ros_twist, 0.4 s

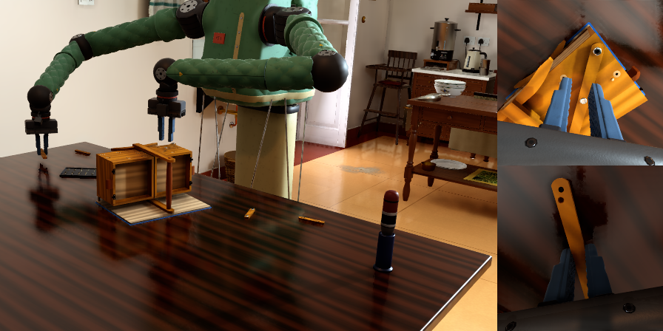R 680 -458 38, 1 1 -100, 89 -46 0, 13. L 624 135 192, -2 -3 -100, -38 92 -2, 20. Camera 1954 1449 631, -78 -57 -27, -60 80 5

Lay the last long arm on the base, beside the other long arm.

right_twist: {linear: {x: 0.013, y: 0.154, z: 0.156}, angular: {x: 0.59, y: -0.33, z: 0.35}}
right_gripper: {position: 0.000}
left_twist: {linear: {x: 0.075, y: -0.092, z: 0.103}, angular: {x: -0.96, y: 0.44, z: -0.02}}
left_gripper: {position: 0.026}
